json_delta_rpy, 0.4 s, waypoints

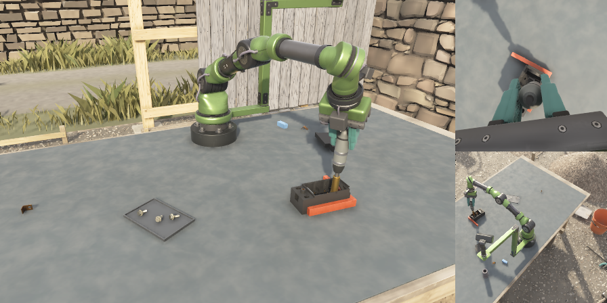R 530 132 178, -27 36 -89, 83 56 -3, 31. Camera 1104 -386 493, -84 33 -43, 37 93 -1

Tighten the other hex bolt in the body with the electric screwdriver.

{"arm": {"position": {"x": 4.5, "y": 3.5, "z": 6.0}, "rotation": {"roll": 1.6, "pitch": -2.0, "yaw": 0.0}, "grip": 0.00}}
